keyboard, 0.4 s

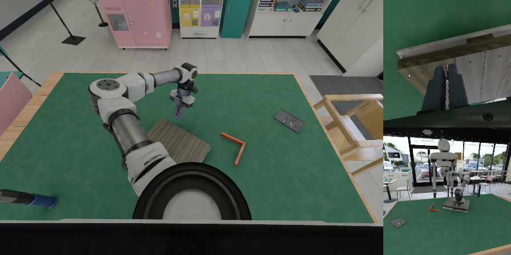R -72 615 463, -26 87 -42, 84 0 -54, 6. Base. Camera 707, 0 85 53, 100 0 0

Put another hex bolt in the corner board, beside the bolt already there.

> a52 f3 s6 k5 q1 j3 x6
